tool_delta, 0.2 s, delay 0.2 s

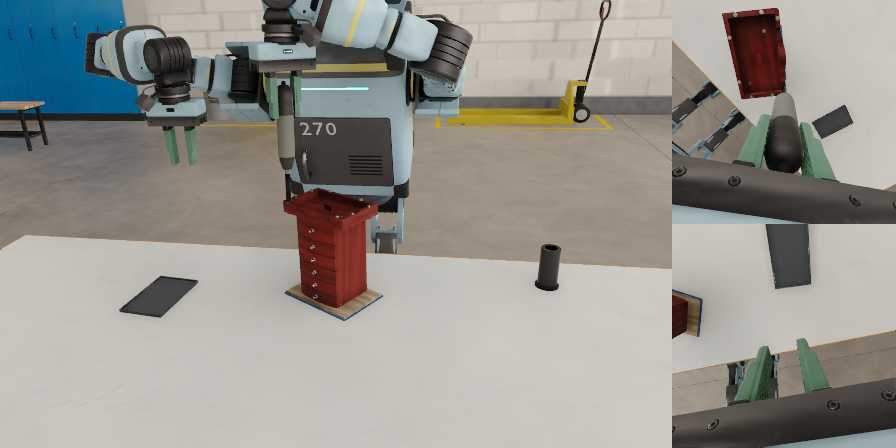R -333 304 1118, 1 100 0, -98 1 19, 29. L -102 193 1014, -3 100 -3, -88 -4 -48, 32. Base. Camera 575, -1 38 92, 100 4 0

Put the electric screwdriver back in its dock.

R501500500 L501500489500499500490 B500500500
